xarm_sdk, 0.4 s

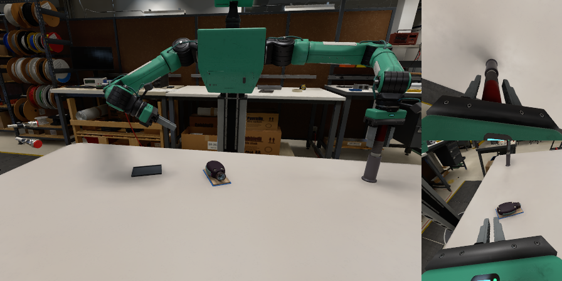R 508 -179 943, -29 80 -53, 94 34 0, 10. L 460 559 904, 1 0 -100, 26 -97 0, 50. Base. Camera 1291 103 1170, -93 -16 -33, -17 99 0
right.set_servo_cartesian([508.2, -179.4, 942.7, 179.5, -57.8, 110.4])
right.set_gripper_position(74)
left.set_servo_cartesian([459.9, 559.3, 903.5, -180.0, -0.4, 15.0])
left.set_gripper_position(384)
base.move(0.0, 0.0, 0.0)

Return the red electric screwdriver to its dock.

right.set_servo_cartesian([508.1, -179.4, 942.8, 179.5, -57.8, 110.4])
right.set_gripper_position(76)
left.set_servo_cartesian([460.6, 558.7, 941.9, -180.0, -0.4, 15.0])
base.move(-0.1, 0.1, 0.0)
